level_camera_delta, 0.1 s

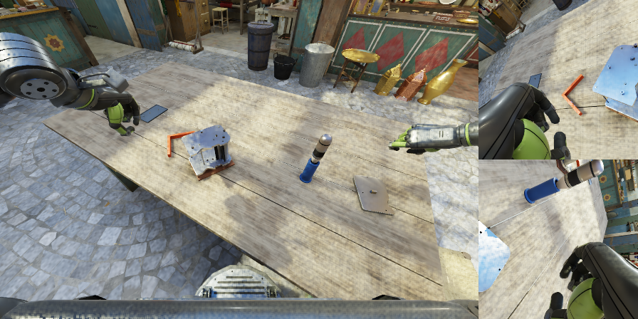R 544 419 389, 16 89 44, -95 3 30, 11, tips 17 31 104, 17 69 105, 6 44 72, -10 41 64, -21 39 58. L -279 295 353, 0 100 0, 0 0 -100, 4, tips 17 -33 107, 18 -61 108, 7 -43 74, -10 -40 66, -21 -39 60. Base. Head 0 50. Camera 580, 0 77 64, 100 0 0

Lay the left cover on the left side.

R485536468474493510489t501502499i501496499m500500500r500500499l501500499 L500500500t500500500i500500500m500500500r500500499l500500500 B500500500
